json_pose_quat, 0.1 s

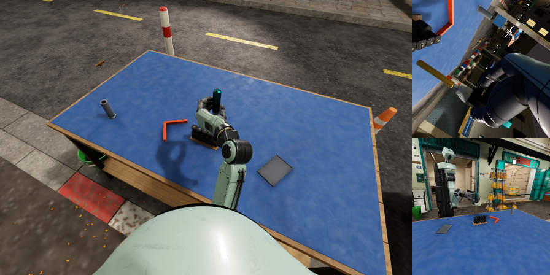R 628 -93 272, 92 -37 -13, 36 93 -8, 24, tips 18 32 149, 27 75 150, 5 74 150, -16 72 146. Base. Camera 105 -7 762, 61 -6 -79, -10 -100 0
{"arm": {"position": [0.628, -0.093, 0.272], "rotation": [0.644, 0.112, 0.742, -0.150], "gripper": 0.024, "thumb": [0.018, 0.032, 0.149], "index": [0.027, 0.075, 0.150], "middle": [0.005, 0.074, 0.150], "ring": [-0.016, 0.072, 0.146]}, "base": [0.000, 0.000, 0.000]}

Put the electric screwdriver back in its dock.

{"arm": {"position": [0.623, -0.100, 0.277], "rotation": [0.654, 0.131, 0.733, -0.135], "gripper": 0.009, "thumb": [0.018, 0.058, 0.141], "index": [0.027, 0.059, 0.145], "middle": [0.006, 0.068, 0.147], "ring": [-0.016, 0.068, 0.145]}, "base": [0.000, 0.000, 0.001]}
